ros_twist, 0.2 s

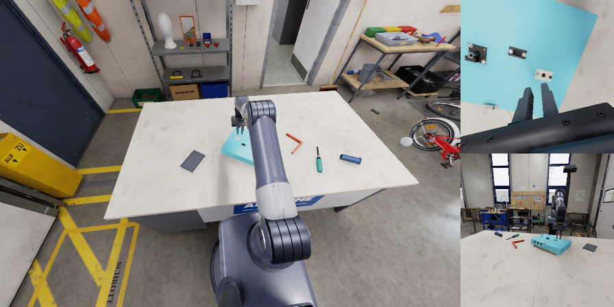R 703 14 116, -1 0 -100, 1 100 0, 16. Base. Head -6 54. Camera 15 149 842, 58 -6 -81, -10 -99 0

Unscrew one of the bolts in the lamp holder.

twist: {linear: {x: 0.000, y: -0.002, z: 0.000}, angular: {x: 0.00, y: 0.00, z: 0.00}}
gripper: {position: 0.016}
cmd_vel: {linear: {x: 0.005, y: 0.084}, angular: {z: 0.00}}
head: {pan: 0.00, tilt: 0.00}
